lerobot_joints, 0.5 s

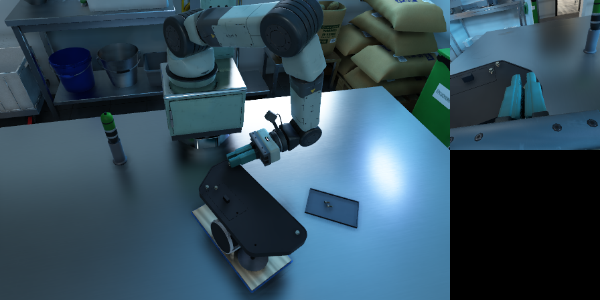R joints -30 64 18 115 -61 93 6, 310 37 911, 15 -97 -21, -99 -15 1, 8. Camera 883 -114 1517, -70 16 -69, 20 98 2
{"j1.pos": -29.7, "j2.pos": 64.2, "j3.pos": 18.1, "j4.pos": 114.9, "j5.pos": -61.4, "j6.pos": 93.0, "j7.pos": 5.7, "grip.pos": 9}

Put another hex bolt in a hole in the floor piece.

{"j1.pos": -29.8, "j2.pos": 64.2, "j3.pos": 18.1, "j4.pos": 114.7, "j5.pos": -61.3, "j6.pos": 93.1, "j7.pos": 5.6, "grip.pos": 25}
